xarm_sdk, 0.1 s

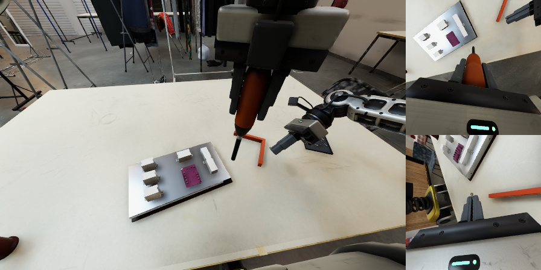R 346 -278 99, -20 77 -61, 77 -26 -58, 2. L 291 -112 311, 0 0 -100, -48 -88 -1, 34. Base. Head -8 46. Camera 120 -12 439, 69 -10 -72, -15 -99 0
right.set_servo_cartesian([346.5, -278.1, 99.3, -136.4, -32.6, 44.0])
right.set_gripper_position(12)
left.set_servo_cartesian([291.5, -111.8, 310.6, -179.7, -0.1, -28.7])
left.set_gripper_position(266)
base.move(0.0, 0.0, 0.0)
head.move(-8.4, 46.1)

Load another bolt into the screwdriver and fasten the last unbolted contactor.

right.set_servo_cartesian([334.5, -243.3, 105.8, -136.5, -46.5, 52.1])
right.set_gripper_position(0)
left.set_servo_cartesian([291.4, -111.4, 311.7, -179.8, -0.1, -28.9])
left.set_gripper_position(0)
